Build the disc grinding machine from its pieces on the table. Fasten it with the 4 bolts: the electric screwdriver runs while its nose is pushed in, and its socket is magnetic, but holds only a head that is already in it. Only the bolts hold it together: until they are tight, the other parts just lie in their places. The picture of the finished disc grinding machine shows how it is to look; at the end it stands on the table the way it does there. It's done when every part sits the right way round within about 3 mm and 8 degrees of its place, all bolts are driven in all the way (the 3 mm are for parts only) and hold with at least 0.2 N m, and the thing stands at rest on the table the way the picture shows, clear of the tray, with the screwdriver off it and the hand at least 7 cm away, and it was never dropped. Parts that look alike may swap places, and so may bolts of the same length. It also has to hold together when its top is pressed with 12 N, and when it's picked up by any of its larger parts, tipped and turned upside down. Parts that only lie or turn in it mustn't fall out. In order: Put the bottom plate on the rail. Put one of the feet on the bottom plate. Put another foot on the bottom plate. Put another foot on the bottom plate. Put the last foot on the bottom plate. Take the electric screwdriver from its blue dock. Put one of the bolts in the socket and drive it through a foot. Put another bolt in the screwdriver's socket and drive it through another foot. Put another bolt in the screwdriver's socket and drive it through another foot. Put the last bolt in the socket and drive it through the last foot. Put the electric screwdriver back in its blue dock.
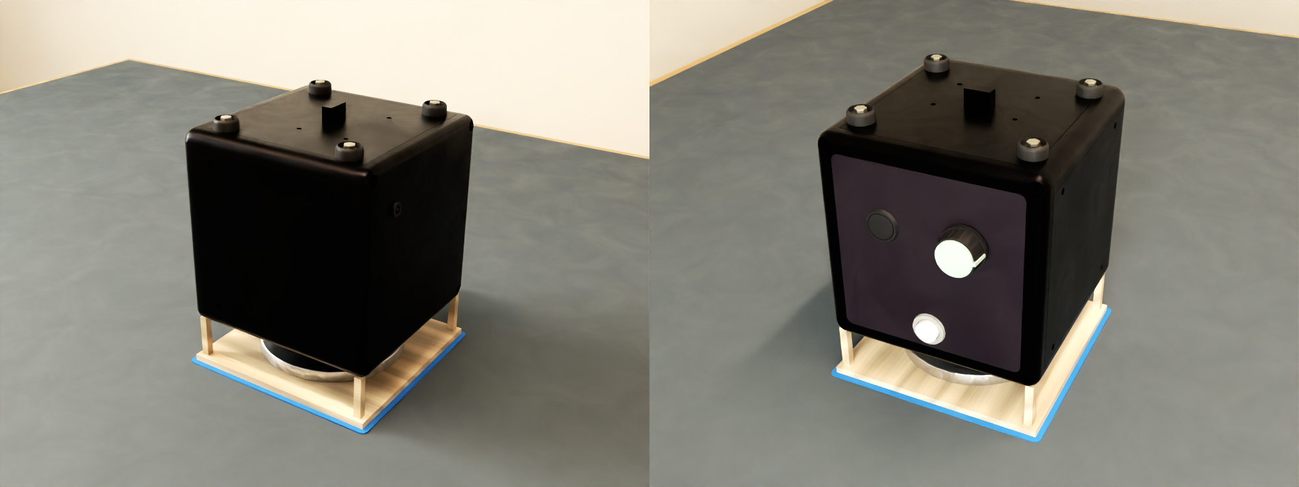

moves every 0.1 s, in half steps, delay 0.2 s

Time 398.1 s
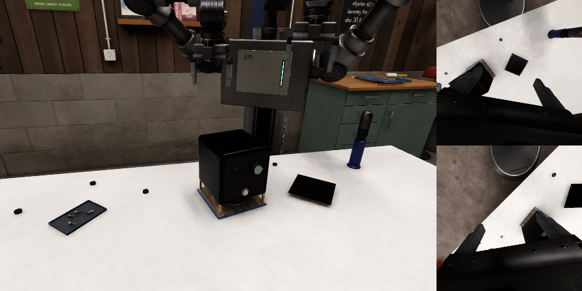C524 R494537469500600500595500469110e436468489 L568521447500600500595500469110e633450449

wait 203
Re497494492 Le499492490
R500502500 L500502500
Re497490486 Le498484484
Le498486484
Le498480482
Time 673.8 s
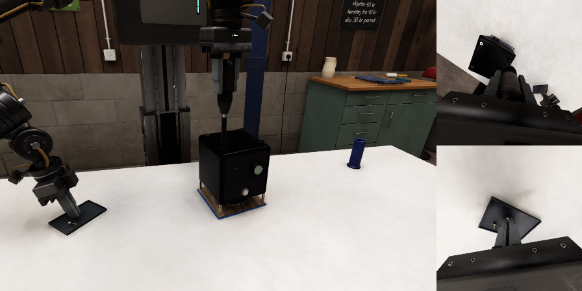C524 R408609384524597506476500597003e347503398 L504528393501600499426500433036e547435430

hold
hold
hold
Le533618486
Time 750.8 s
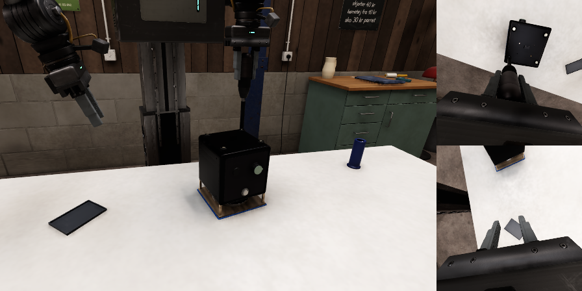C524 R433545388530594516533505406040e353470382 L519526428500600499407500463035e572432443

hold
hold
hold
L502508500
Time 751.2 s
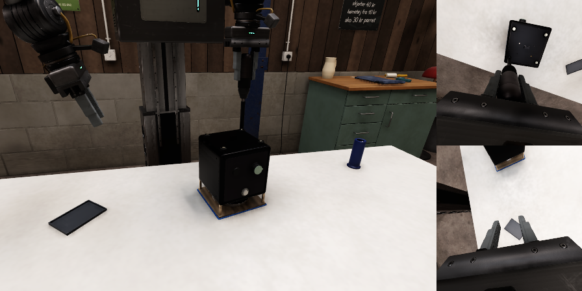C524 R432545388530594516533505406040e353470382 L519526428500600499407500463035e572432443

hold
hold
L500508500
hold
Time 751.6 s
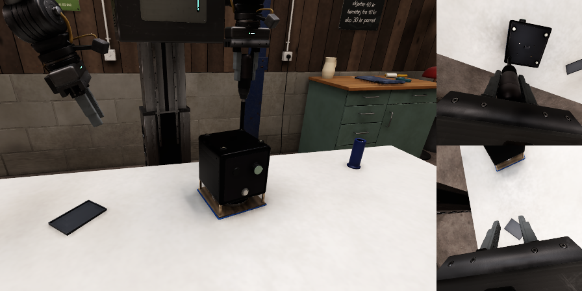C524 R432545388530594516533505406040e353470382 L519526428500600499407500463035e572433443

hold
L502508500
hold
L502508500
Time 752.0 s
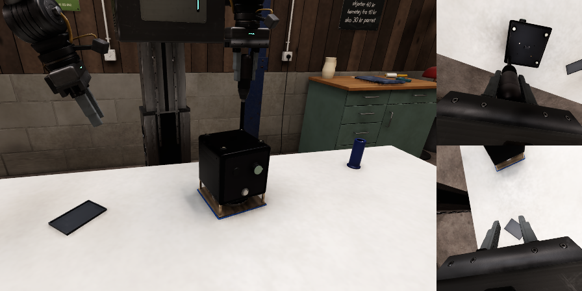C524 R432545388530594516533505406040e353470382 L518527428501600499407500463035e572433443

hold
hold
L500508500
hold
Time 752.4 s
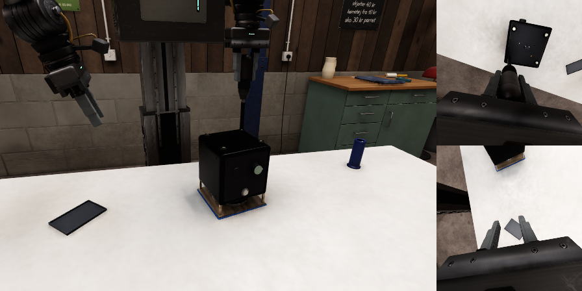C524 R432545388530594516533505406040e353470382 L519527428500600499407500463035e572433443

L502508500
L502508500
hold
hold
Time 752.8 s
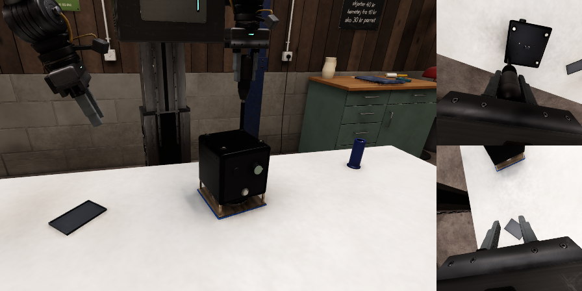C524 R432545388530594516533505406040e353470382 L519527428500600499407500463035e572433443

L502510500
hold
hold
L500508500
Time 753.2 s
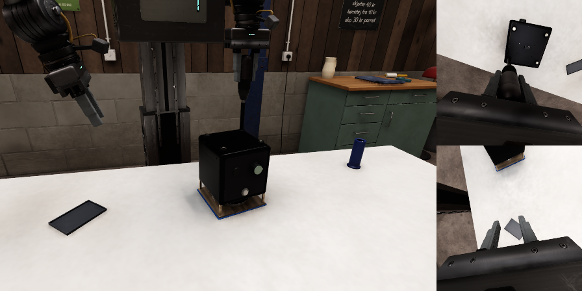C524 R432545388530594516533505406040e353470382 L519527428500600499407500463035e572433443

hold
hold
L502508500
hold
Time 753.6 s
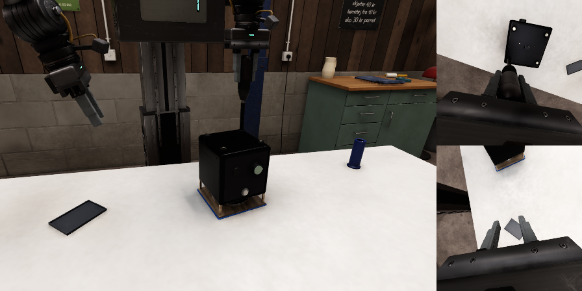C524 R433545388530594516532505406040e353470382 L519527428500600499407500463035e572433443

L502508502
hold
hold
L500510500
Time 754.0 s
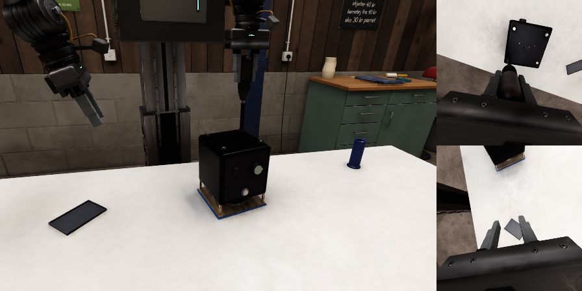C524 R432545388530594516533505406040e353470382 L519527428500600499407500463035e572434443

hold
hold
L502508500
hold
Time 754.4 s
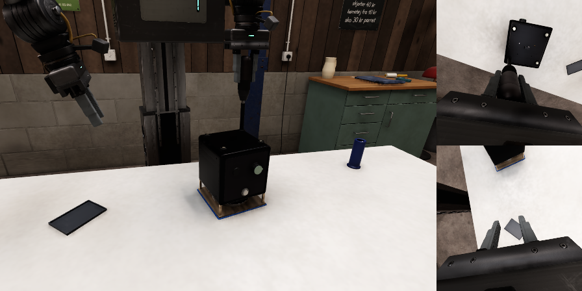C524 R432545388530594516533505406040e353470382 L518528428501600499407500463035e572434443

hold
hold
Le525614491
hold
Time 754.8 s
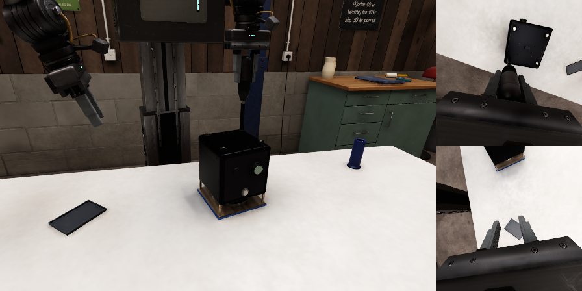C524 R433545388530594516533505406040e353470382 L519528428500600499407500462035e572434443

hold
L504510500
hold
L500510502
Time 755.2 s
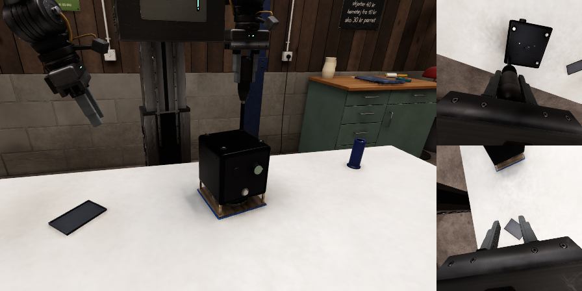C524 R433545388530594516532505406040e353470382 L519528428500600499407500463035e575447442

hold
L502508500
hold
L502510502
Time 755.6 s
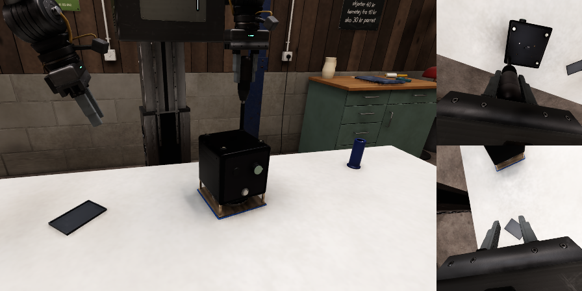C524 R432545388530594516533505406040e353470382 L518528428501600498407500463035e575447442

hold
hold
hold
L502508500
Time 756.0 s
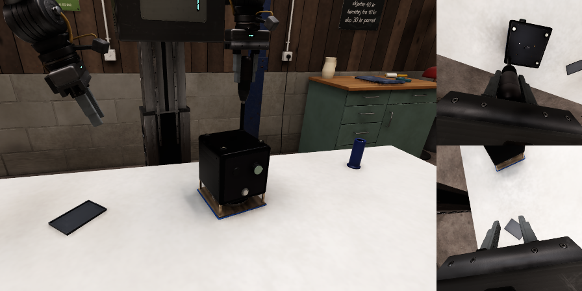C524 R432545389530594516533505406040e353470382 L519528428500600498407500463035e576447442

hold
hold
hold
hold
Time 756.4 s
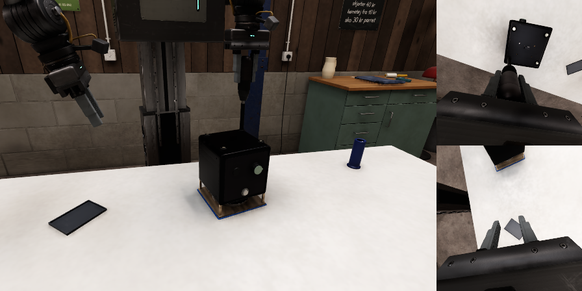C524 R432545388530594516532505406040e353470382 L519528428500600499407500463035e576447442

hold
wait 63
L502498500
L502486502e498474504
L504472502e497450508
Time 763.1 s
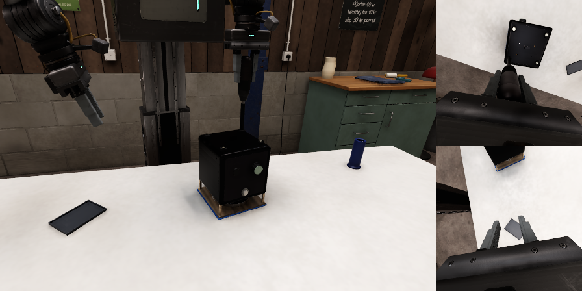C524 R432545388530594516533505406040e353470382 L519528428500600499407500463035e576447442

L513466505500502498500e502432518
L539462512500518498500e520420540
L569472523500536500500e543418568
L596480530500542500500e565436586
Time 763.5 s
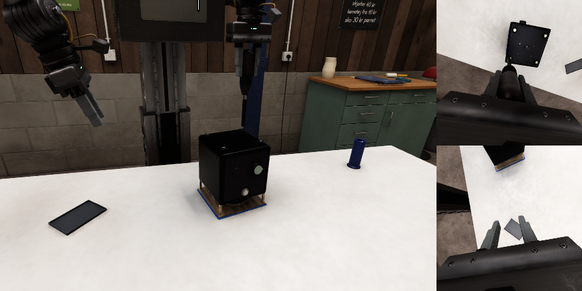C524 R433545388530594516533506406040e353470382 L520523429501600499407500464035e576440443

L608492535500538500500e572468591
L610500535502534500500e570480595
L610504533502532500500
L608504533500530500500e565504598
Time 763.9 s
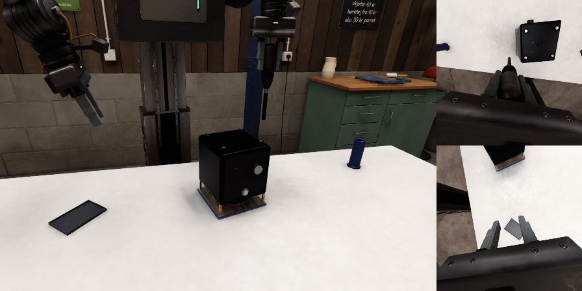C524 R433545388530594516532505406040e353470382 L538520434500600498401500489035e586428458

L606504533500526498500
L608508535500526498500
L610512537500526498500
L610514535500526500500
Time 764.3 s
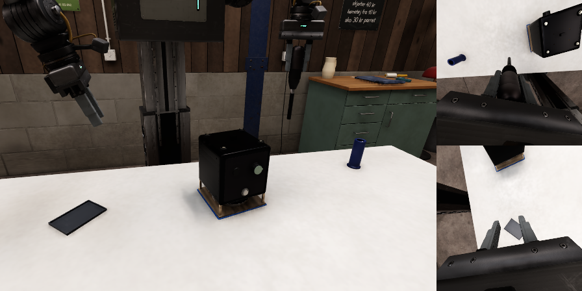C524 R433545388530594516532505406040e353470382 L559521441500600499400500508035e599428477

L606514535500524500500e532526589
L604514535502524500500
L604514535500526498500
L602516533500526498500
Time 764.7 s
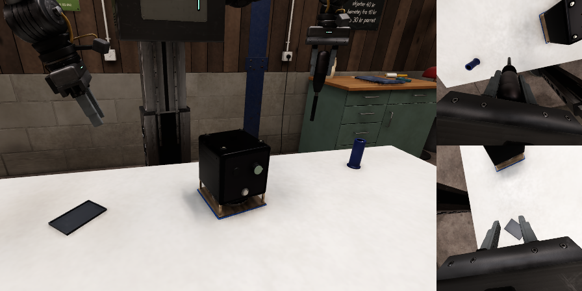C524 R433545388530594516532505406040e353470382 L580525448500600499403500525035e608435496

L606520533500526498500
L606522531502528500500
L606526531500530500500
L606526531500530498500
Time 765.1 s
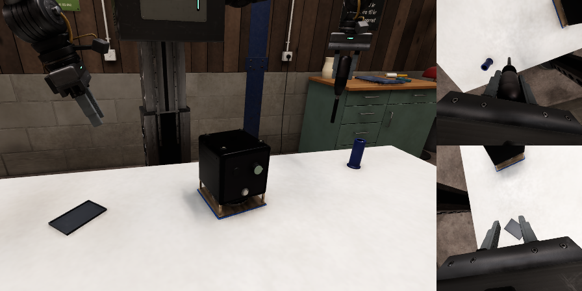C524 R433545388530594516532505406040e353470382 L601528454500600499409500541035e611440510

L604528531500532498500
L598530530500538498500
L591532527500540498500
L569534521500532498500
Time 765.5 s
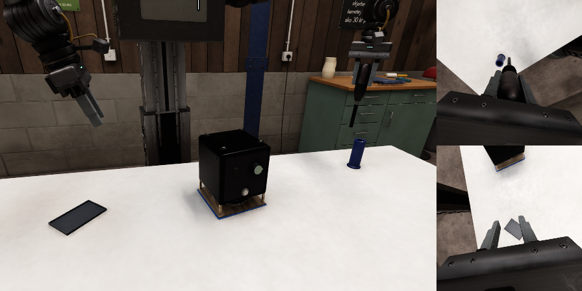C524 R433545388530594516532505406040e353470382 L621534461499600500420500559035e612445517

L541528510500520498500
L516516502500510498500
L504504500
hold
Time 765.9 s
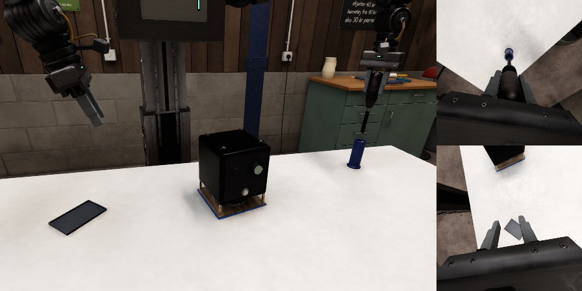C524 R433545388529594516532505406040e353470382 L633541464500600499432500574035e613448518

hold
hold
hold
hold
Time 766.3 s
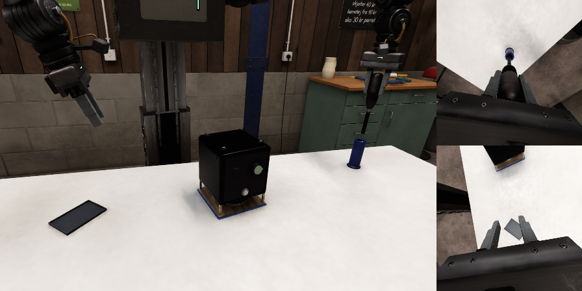C524 R433545388530594516532505406040e353470382 L633541465500600499433501574035e613449517

hold
hold
hold
hold
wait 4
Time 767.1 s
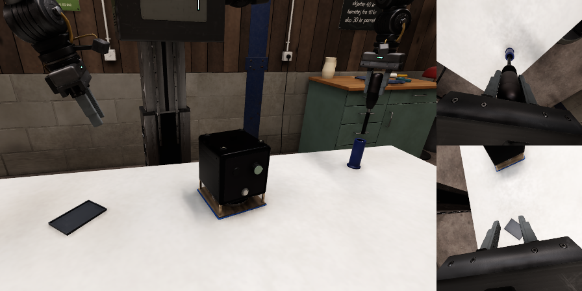C524 R433545388530594516532505406040e353470382 L633541464500600499433501574035e613449517

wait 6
L498504500
L498518500
L498538500e501524492
L498560500
L498574500
L500578500500500500500e502546482
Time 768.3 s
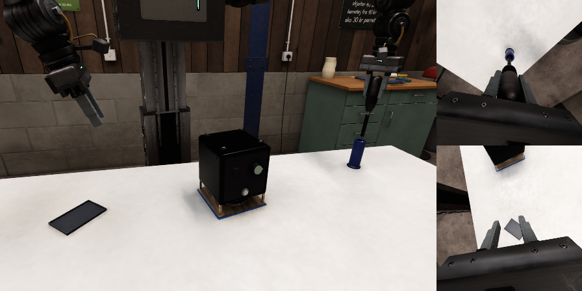C524 R433545388530594516533505406040e353470382 L633545464500600499433501574035e613450517

L500580500
L500580502
L498568502
L498546502
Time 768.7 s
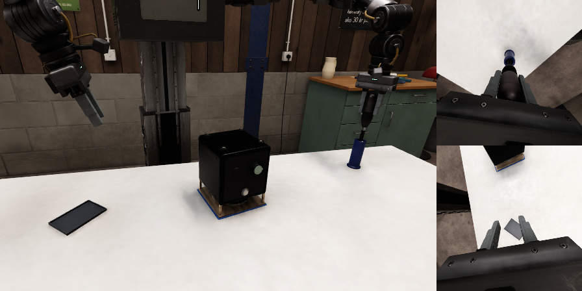C524 R433545388530594516532505406040e353470382 L633560464500600500433500574035e613459513

L498528500
L498522500
L498516500
L498508500
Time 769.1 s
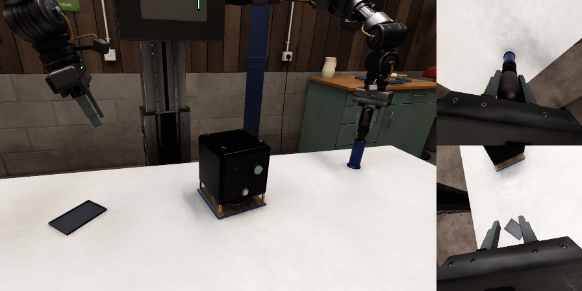C524 R433545388529594516532505406040e353470382 L633571464500600500433500574035e613464510

hold
hold
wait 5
L500500500500500500527
hold
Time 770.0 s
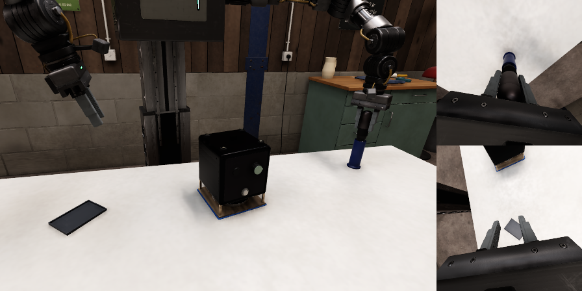C524 R433545388530594516532505406040e353470382 L633573465500600500433501574035e613466509

hold
hold
hold
L500490500
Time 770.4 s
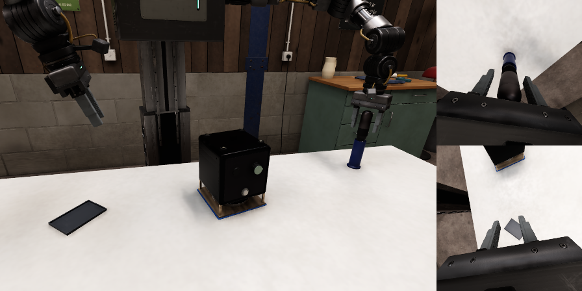C524 R433545388530594516532505406040e353470382 L633573464500600500433501574062e613466509

L498476500
L498454500
L500436500
L500424500
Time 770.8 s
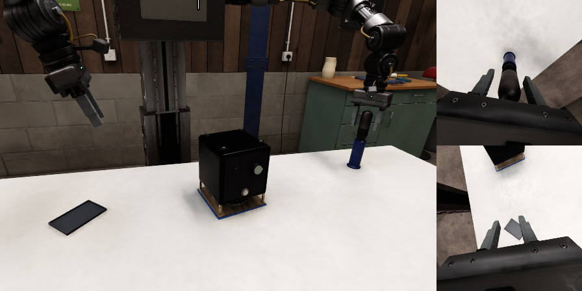C524 R433545388530594516532505406040e353470382 L633571464500600500433501574062e613465510

L500422500
L500436502
L500456500
L498478500
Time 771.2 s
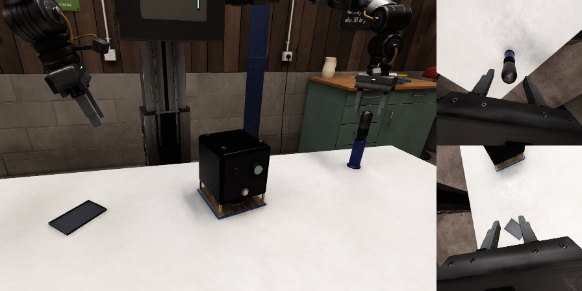C524 R433545388530594516532505406040e353470382 L633556464501600499433501574062e613459515

hold
hold
hold
hold
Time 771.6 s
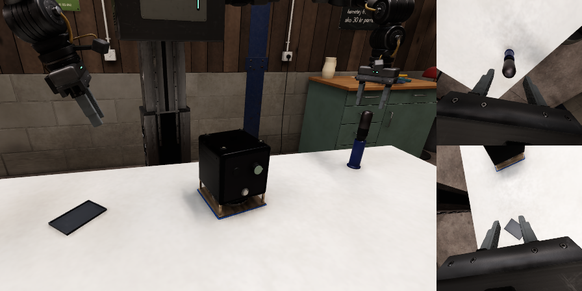C524 R433545388530594516532505406040e353470382 L633552464500600500433501574062e613457516

hold
hold
hold
hold
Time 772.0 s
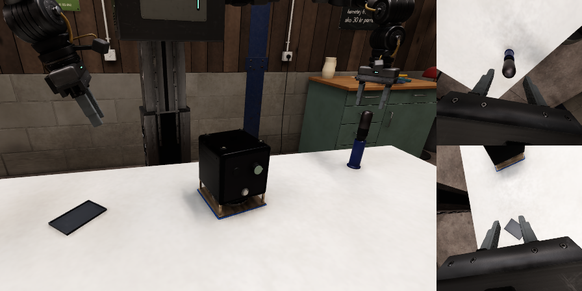C524 R433545388530594516533505406040e353470382 L633552464500600500433501574062e613457516

hold
hold
hold
hold
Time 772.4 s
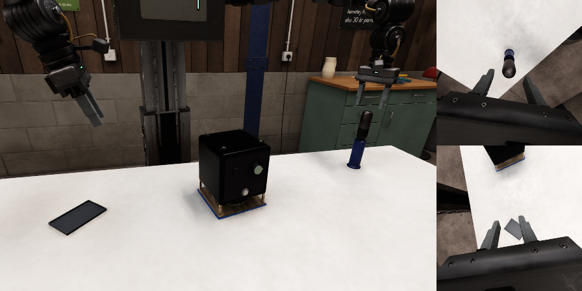C524 R433545388530594516532505406040e353470382 L633552464500600500433500574062e613457516

done
